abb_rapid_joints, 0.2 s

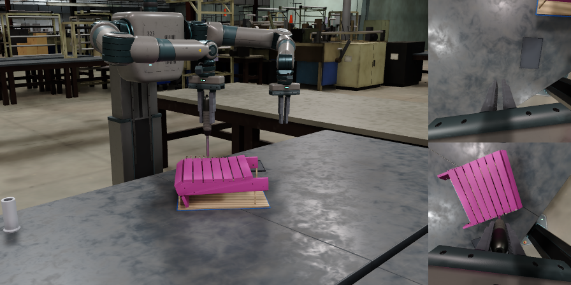R joints 85 28 -92 117 84 -88 -24, 507 -75 249, 0 0 -100, -92 -38 0, 30. L joints 82 65 -100 116 79 -76 23, 505 379 181, 0 0 -100, -48 -88 0, 12. Torso joints 805. Base. Camera 1766 -1171 582, -72 65 -24, 67 74 -1
T_ROB_R: MoveAbsJ [85.2,28.0,-92.4,116.6,83.7,-87.6,-23.6], vmax, fine, tool0;
T_ROB_R: g_MoveTo 30.0;
T_ROB_L: MoveAbsJ [82.2,65.4,-99.8,115.9,79.5,-76.1,23.5], vmax, fine, tool0;
T_ROB_L: g_MoveTo 12.1;
Set_torso [805.4];
Set_base [0.0,0.0,0.0];

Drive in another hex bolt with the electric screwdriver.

T_ROB_R: MoveAbsJ [84.8,28.0,-92.7,116.6,83.1,-87.3,-23.5], vmax, fine, tool0;
T_ROB_R: g_MoveTo 0.3;
T_ROB_L: MoveAbsJ [82.2,65.4,-99.8,115.9,79.5,-76.1,23.4], vmax, fine, tool0;
